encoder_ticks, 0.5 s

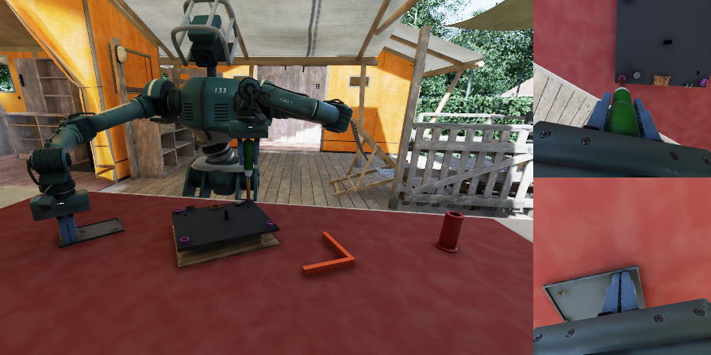R joints 70 34 -80 69 75 -83 -10, 559 -230 15, 0 1 -100, 70 -71 0, 2. L joints 76 57 -65 130 93 -105 93, 339 207 192, 0 -1 -100, 35 -94 0, 34. Torso joints 342. Base. Camera 1069 346 370, -95 -11 -30, -12 99 2
2839,2432,1140,2834,2897,1108,1939,2,2914,2691,1309,3528,3106,857,3101,34,342,0,0,2048

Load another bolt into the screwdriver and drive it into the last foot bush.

2834,2429,1139,2828,2895,1116,1937,0,2921,2690,1303,3524,3111,857,3099,0,347,0,0,2048
